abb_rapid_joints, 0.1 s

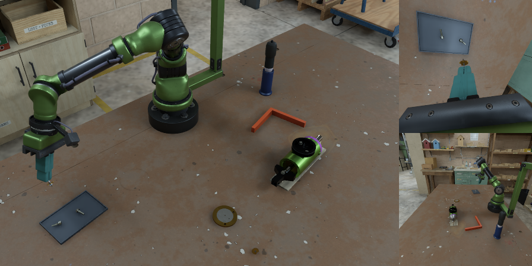R joints 29 43 -69 100 41 64 15, 113 -479 136, 12 -31 -94, 46 -83 33, 0. Camera 884 -635 871, -58 49 -65, 65 76 0
MoveAbsJ [29.3,43.1,-69.5,100.2,41.0,64.5,15.2], vmax, fine, tool0;
g_MoveTo 0.1;

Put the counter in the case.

MoveAbsJ [26.0,43.8,-70.6,91.1,23.9,80.7,21.2], vmax, fine, tool0;
g_MoveTo 0.0;
